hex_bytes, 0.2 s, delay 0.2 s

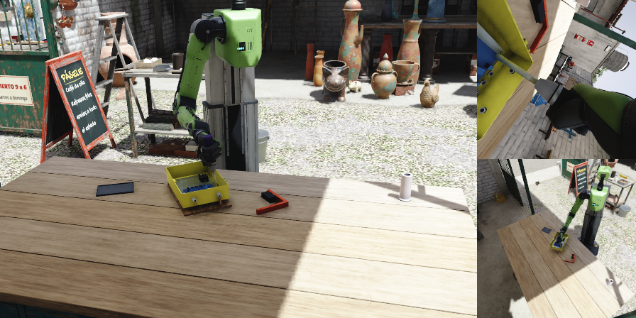R -146 638 1615, -37 18 -91, 93 0 -37, 0, tips 37 65 102, 20 34 73, 5 33 71, -9 29 66. Base. Camera 1590, -1 37 93, 100 3 0

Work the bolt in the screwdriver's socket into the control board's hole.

800800800800800800FFF7FF811800800800800800800800800800800800800800
